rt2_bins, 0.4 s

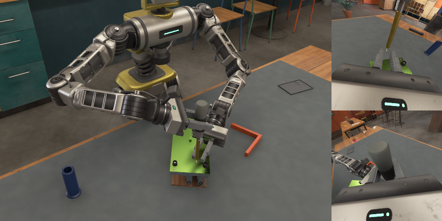R 550 -220 272, 46 82 -34, 87 -49 0, 33. L 532 -215 122, 41 -87 -26, -90 -43 2, 19. Base. Camera 998 -710 785, -64 50 -59, 61 79 1

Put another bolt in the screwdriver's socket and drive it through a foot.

0 128 142 127 128 128 128 202 111 159 120 179 149 131 226 128 128 128
